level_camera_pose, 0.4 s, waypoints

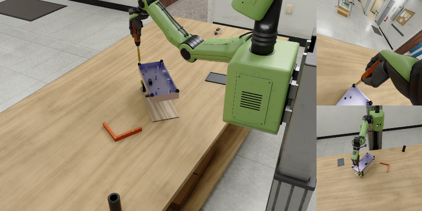R -127 637 1473, -2 100 -1, -47 0 88, 20, tips 15 28 124, 24 62 125, 6 65 124, -10 43 56. Base. Camera 937, -2 58 81, 100 4 0
R468659618498600499453500588020t500500500i500500500m500500500r500500500 B500500500

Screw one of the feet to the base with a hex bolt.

R468659618497600499453499588005t502520493i499491497m500490496
